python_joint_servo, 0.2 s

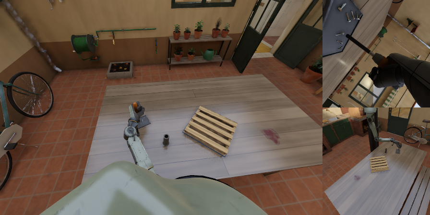R joints -80 9 88 -74 -36 -18, 368 594 164, 99 14 -4, -14 99 -4, 0, tips 44 76 123, 27 49 78, 7 48 77, -13 45 70. Torso joints 629. Base. Head 50 50. Camera 80 60 845, 41 49 -77, 76 -64 0
arm.servo_j([-1.396, 0.164, 1.538, -1.291, -0.634, -0.307])
arm.gripper.move(0.000)
arm.move_thumb(0.044, 0.076, 0.123)
arm.move_index(0.027, 0.049, 0.078)
arm.move_middle(0.007, 0.048, 0.077)
arm.move_ring(-0.013, 0.045, 0.070)
torso.move(0.629)
base.move(0.000, 0.000, 0.000)
head.move(0.871, 0.872)

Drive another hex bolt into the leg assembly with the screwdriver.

arm.servo_j([-1.395, 0.161, 1.542, -1.283, -0.634, -0.309])
arm.move_thumb(0.043, 0.078, 0.122)
arm.move_index(0.028, 0.056, 0.070)
arm.move_middle(0.007, 0.056, 0.072)
arm.move_ring(-0.013, 0.048, 0.067)
head.move(0.868, 0.873)
